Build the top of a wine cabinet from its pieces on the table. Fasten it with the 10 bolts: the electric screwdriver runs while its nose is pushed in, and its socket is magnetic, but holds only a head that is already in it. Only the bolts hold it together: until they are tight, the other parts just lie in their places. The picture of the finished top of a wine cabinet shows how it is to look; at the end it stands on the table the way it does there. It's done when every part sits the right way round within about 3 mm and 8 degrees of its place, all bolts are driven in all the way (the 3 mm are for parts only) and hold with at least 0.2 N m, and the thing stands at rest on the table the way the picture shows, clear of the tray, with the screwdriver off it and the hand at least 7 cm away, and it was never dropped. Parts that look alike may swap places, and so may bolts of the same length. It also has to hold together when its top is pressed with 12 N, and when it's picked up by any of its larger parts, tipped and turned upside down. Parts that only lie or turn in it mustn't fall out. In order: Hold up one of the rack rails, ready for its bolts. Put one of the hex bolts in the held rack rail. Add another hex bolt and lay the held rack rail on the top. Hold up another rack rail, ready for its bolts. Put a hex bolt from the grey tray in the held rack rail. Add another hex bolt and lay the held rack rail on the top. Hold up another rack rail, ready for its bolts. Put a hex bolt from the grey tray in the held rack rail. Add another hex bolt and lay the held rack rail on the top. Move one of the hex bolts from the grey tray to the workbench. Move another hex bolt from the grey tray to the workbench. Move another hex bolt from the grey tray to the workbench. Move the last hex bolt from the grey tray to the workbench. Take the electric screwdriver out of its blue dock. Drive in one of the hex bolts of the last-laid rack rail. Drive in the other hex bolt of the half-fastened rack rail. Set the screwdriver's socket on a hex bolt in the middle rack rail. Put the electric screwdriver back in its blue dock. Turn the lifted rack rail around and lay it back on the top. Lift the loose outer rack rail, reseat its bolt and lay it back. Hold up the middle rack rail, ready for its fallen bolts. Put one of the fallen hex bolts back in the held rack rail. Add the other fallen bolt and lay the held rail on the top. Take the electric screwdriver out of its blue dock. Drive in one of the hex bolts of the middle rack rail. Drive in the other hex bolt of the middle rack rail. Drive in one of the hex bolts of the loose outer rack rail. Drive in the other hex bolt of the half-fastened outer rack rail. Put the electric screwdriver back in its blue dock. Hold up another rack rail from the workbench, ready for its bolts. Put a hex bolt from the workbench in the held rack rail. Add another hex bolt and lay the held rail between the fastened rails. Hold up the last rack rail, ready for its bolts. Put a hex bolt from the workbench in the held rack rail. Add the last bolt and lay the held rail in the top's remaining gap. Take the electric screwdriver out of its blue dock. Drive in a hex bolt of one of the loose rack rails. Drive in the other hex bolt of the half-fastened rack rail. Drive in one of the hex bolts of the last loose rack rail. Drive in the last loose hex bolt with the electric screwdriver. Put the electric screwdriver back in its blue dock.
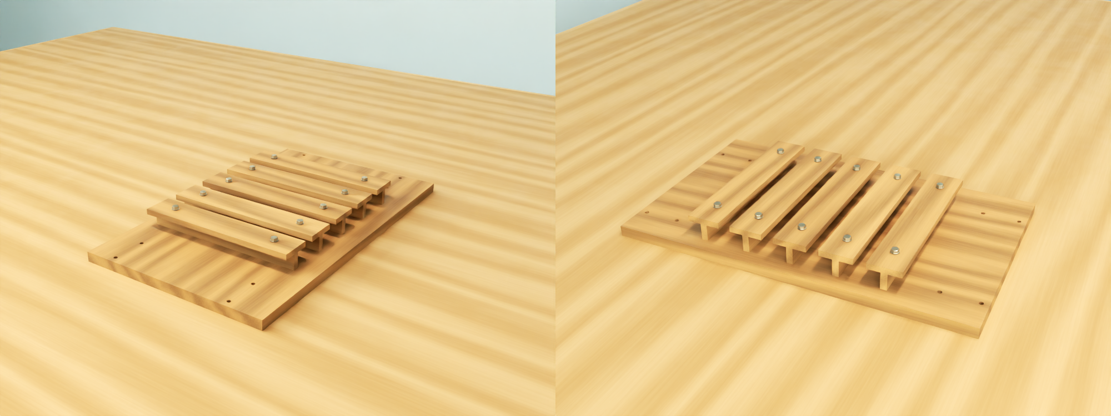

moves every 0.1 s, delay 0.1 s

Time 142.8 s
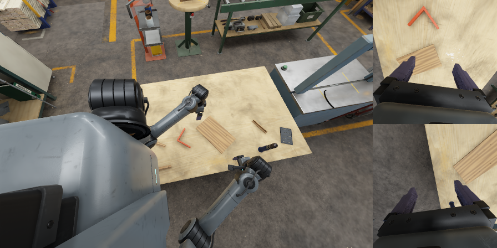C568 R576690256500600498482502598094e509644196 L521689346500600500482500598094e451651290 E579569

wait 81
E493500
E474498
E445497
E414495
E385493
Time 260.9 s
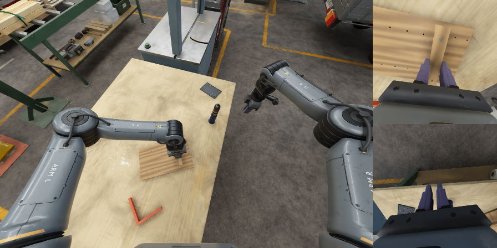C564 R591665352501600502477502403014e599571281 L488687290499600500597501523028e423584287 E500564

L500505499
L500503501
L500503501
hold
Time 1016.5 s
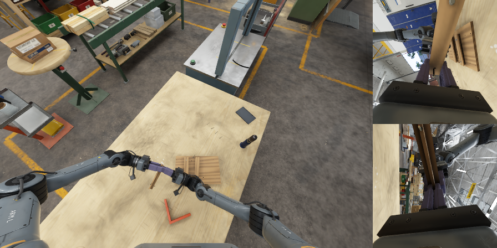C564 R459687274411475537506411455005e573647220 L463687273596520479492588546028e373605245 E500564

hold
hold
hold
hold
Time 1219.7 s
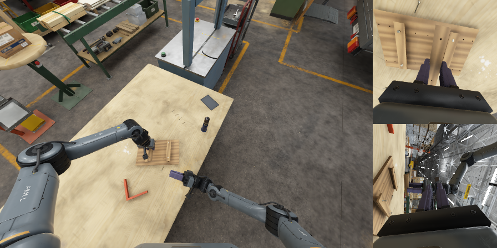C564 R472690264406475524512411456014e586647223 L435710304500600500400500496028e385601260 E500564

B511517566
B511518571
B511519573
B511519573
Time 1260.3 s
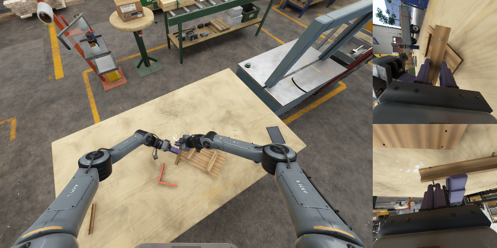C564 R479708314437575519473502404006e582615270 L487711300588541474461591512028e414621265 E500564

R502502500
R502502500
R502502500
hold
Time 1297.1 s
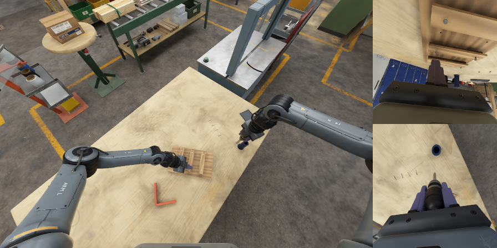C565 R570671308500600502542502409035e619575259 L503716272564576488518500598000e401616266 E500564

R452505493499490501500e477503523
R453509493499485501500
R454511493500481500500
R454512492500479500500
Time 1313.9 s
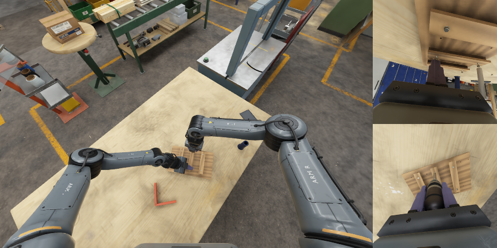C565 R505695298498600501595502470035e569591283 L504721271565575488518500598000e404619265 E500564

hold
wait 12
R501500499
R502501499
hold
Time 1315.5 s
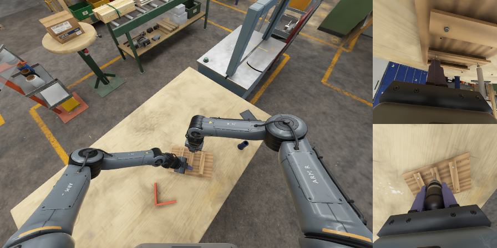C565 R505696298498600501595502470035e569591283 L504721271565575488518500598000e404619265 E500564

R500500500
hold
hold
hold
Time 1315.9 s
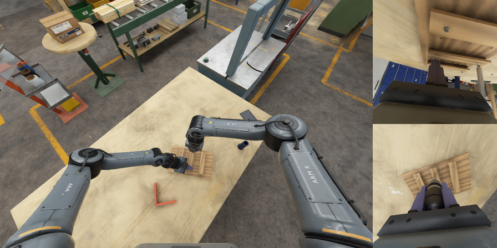C565 R505696298498600501595502470035e569591283 L504721271565575488518500598000e404619265 E500564

hold
hold
hold
hold
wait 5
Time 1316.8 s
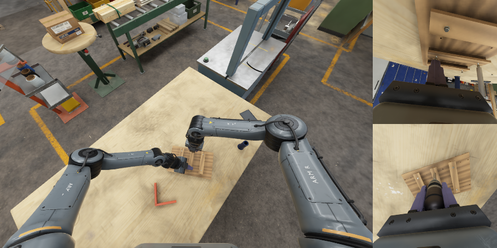C565 R505696298498600501595502470035e569591283 L504721271565575488518500598000e404619265 E500564

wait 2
R500500499
R500502499
R500503499
hold
R500501500
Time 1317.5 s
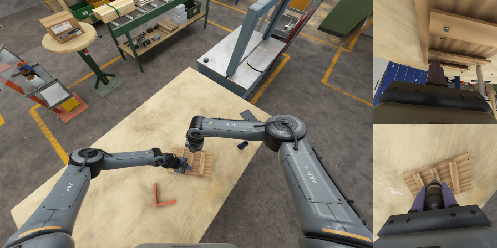C565 R505697298498600501595502470035e569592283 L504721271565575488518500598000e404619265 E500564

R500502500
R500503499
R500503499
R500503499
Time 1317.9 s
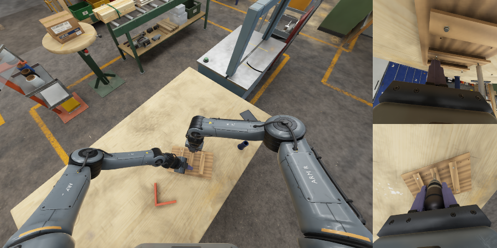C564 R505697298498600501595502470035e569592283 L504721271565575488518500598000e404619265 E500564

hold
R500503499
R501504499
hold
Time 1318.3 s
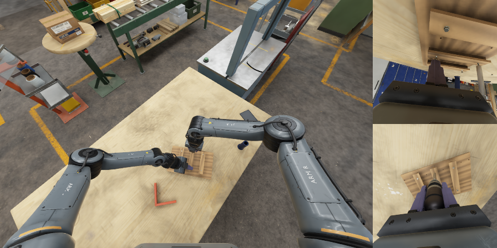C564 R505698298498600501595502470035e569592283 L504721271565575488518500598000e404619265 E500564

hold
hold
hold
hold
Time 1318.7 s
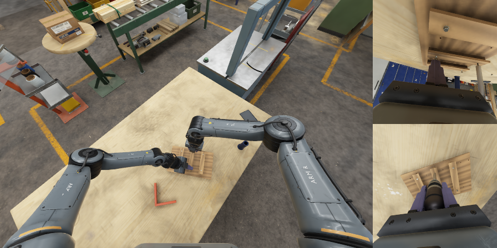C564 R505698298498600501595502470035e569592283 L504721271565575488518499598000e404619265 E500564

R499503499
R499504498
R499505498
R499505498
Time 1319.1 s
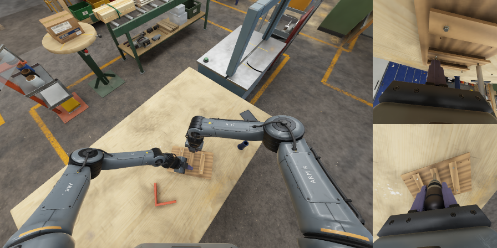C564 R505698298498600501595502470035e568592283 L504721271565575488518499598000e404619265 E500564

R499505498
R499506498
R500506498 L497507497
hold
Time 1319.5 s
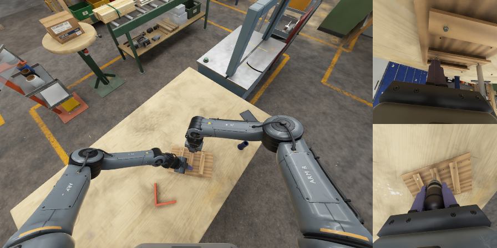C564 R505698298498600501595502470035e568592283 L504721271565575488518499598000e404619265 E500564

hold
hold
hold
hold
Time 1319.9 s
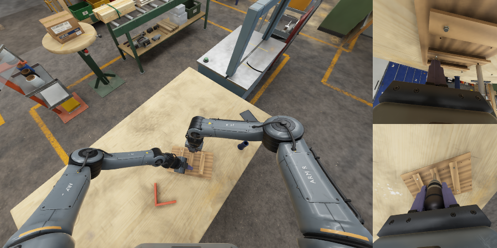C564 R505698298498600501595502470035e568593283 L504721271565575488518500598000e404619265 E500564

hold
hold
R500506499
hold
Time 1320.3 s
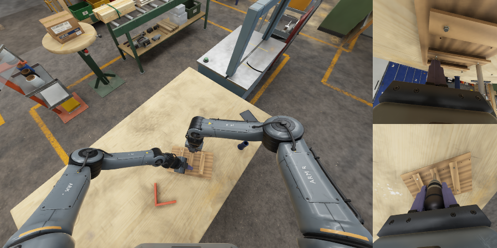C564 R505698298498600500595502470035e568593283 L504721271565575488518500598000e404619265 E500564

hold
R500506498
hold
hold
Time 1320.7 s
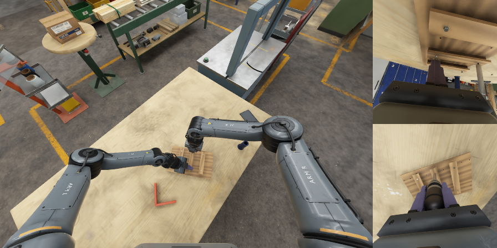C564 R505699298498600500595502470035e568593283 L504721271565575488518500598000e404619265 E500564

hold
R500506498
hold
hold
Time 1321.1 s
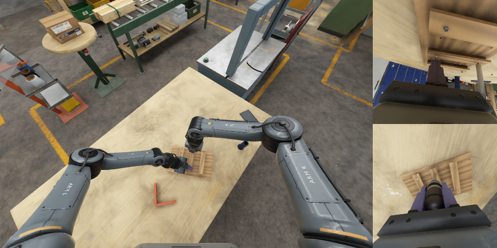C564 R505699298498600501595502470035e568593283 L504721271565575488518500598000e404619265 E500564

R500506499
hold
R500506498
R500506498
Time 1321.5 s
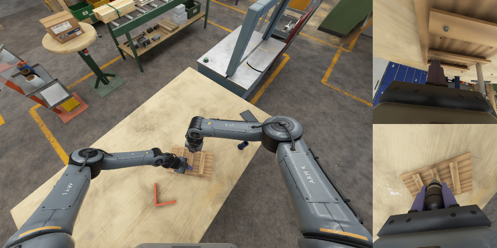C564 R505699298498600500595502470035e568593283 L504721271565575488518500598000e404619265 E500564

hold
hold
hold
R500506498
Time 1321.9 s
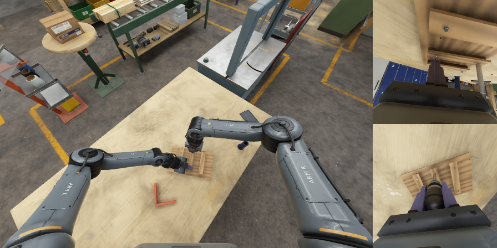C564 R505699298498600501595502470035e568593283 L504721271565575488518500598000e404619265 E500564

hold
hold
R500506499
hold
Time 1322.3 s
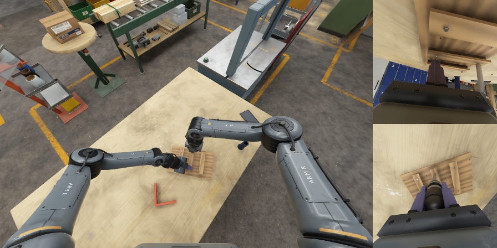C564 R505699298498600500595502470035e568593282 L504721271565575488518500598000e404619265 E500564

R500506498
R500506498
hold
hold
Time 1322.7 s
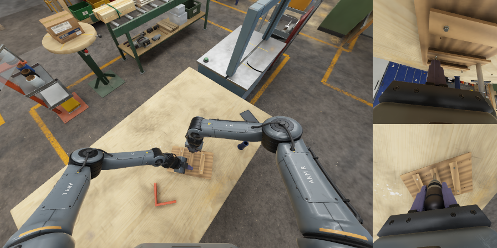C564 R505699298498600501595502470035e568593282 L504721271565575488518500598000e404619265 E500564

R500506498
hold
R500506498
hold
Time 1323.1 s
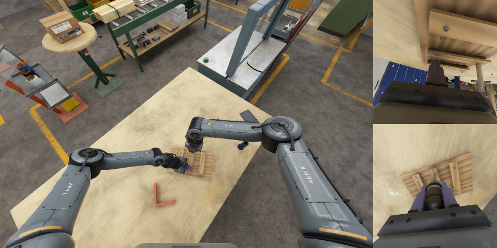C564 R505700298498600501595502470035e568593282 L504721271565575488518500598000e404619265 E500564

R500506499
hold
R500506498
R500506498
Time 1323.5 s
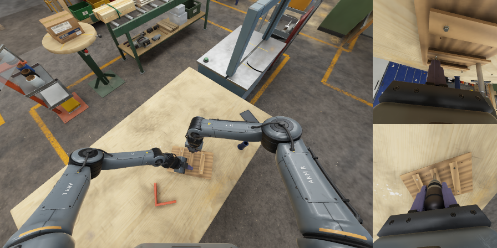C564 R505700298498600500595502470035e568593282 L504721271565575488518500598000e404619265 E500564

hold
hold
hold
hold
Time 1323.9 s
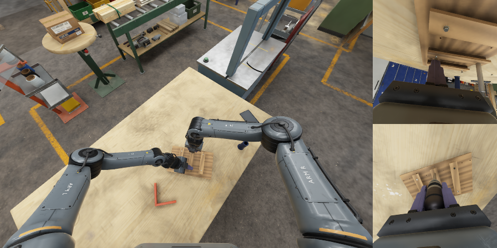C564 R505700298498600500595502470035e568593282 L504721271565575488518500598000e404619265 E500564

hold
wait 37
R500504498
R500502498
R500498499
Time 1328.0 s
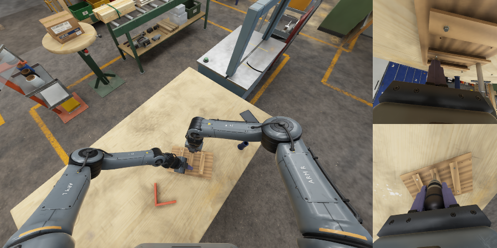C564 R505700298498600501595502470035e568593282 L504721271565575488518500598000e404619265 E500564

R500495499
R502491497
R505486495
R513488489 L498505498
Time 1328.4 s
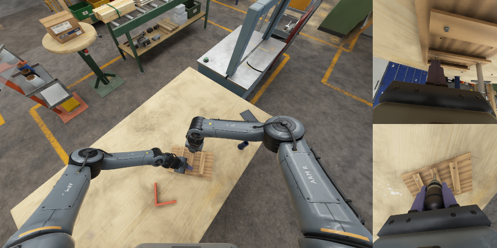C565 R505696298498600501595503470035e571591283 L504721271565575488518500598000e404619265 E500564

R519494482 L498503499
R519497478 L498499499
R513499477 L499494501
R505500477 L501491509
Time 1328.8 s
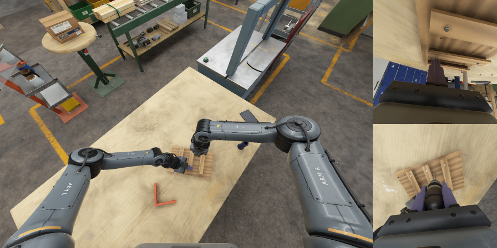C565 R513694290498600501595502470035e580591281 L504721271564576488518500598000e403618265 E500564

R500500478 L502491516
R497500479 L504495523
R495500479 L505500527
R492500482 L505505523
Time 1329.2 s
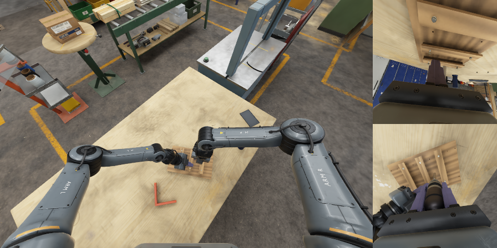C565 R513694280498600501595502470035e580593280 L505718279564576488518500598000e406616268 E500564

R488500485 L503508515
R481500487 L500509507
R477500489e476503505 L500509502500501500500
R479501493 L499508501
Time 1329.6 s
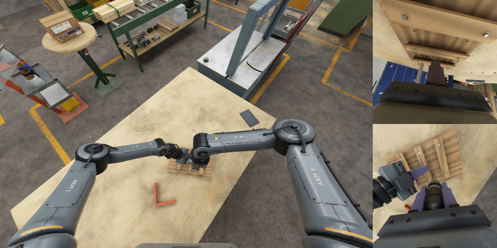C565 R506694273498600501595502470035e573595281 L506721285564576488519500598000e411618269 E500564

R484502496 L500505501
R490503497 L501504500
R496503499 L500504499
L499504499
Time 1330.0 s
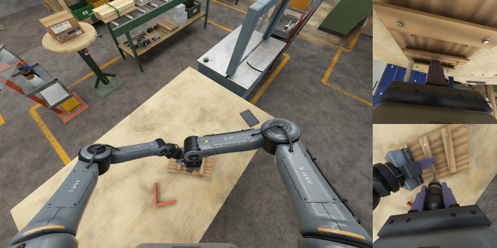C565 R500695271498600501595502470035e568596282 L506723285564576487519500598000e412618268 E500564

R500500500 L499504500
L498505500
L498506499
R500499500
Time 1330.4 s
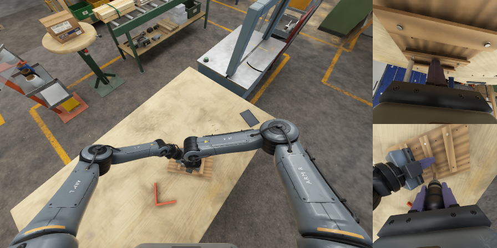C565 R500696271498600501595502470035e568596282 L506723285564576487519500598000e412619268 E500564

L498507499
hold
hold
hold
